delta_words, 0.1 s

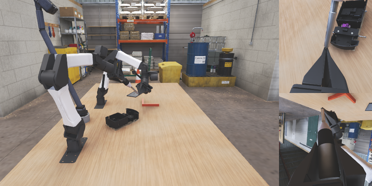R -107 238 1026, 69 43 59, -72 28 64, 36. L -5 340 1097, -9 59 -80, -74 50 45, 1. Camera 498, 0 30 96, 100 1 0

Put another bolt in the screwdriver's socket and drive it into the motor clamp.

R right 0 tipaway 4 cw 5 tipleft 3 close 10 L tipaway 0 close 1
